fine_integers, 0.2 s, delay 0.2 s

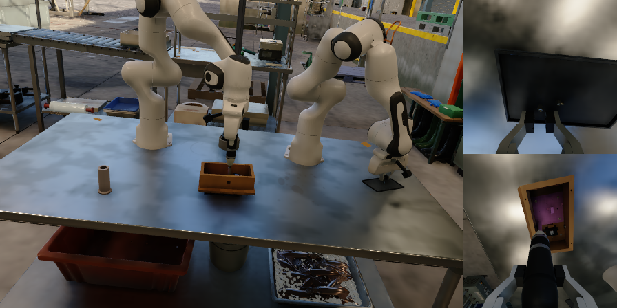R 446 25 979, 0 0 -100, -100 8 0, 34. L 208 687 779, -4 -1 -100, 52 -86 -1, 14. Camera 1668 50 1460, -91 -2 -40, -6 99 9
44621,2477,97860,-21313,23063,23,3379,20751,68745,77911,-30243,-8452,594,1360

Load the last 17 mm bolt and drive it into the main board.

44622,2474,97510,-21295,23053,53,2437,20735,68750,77913,-30243,-8451,599,1414
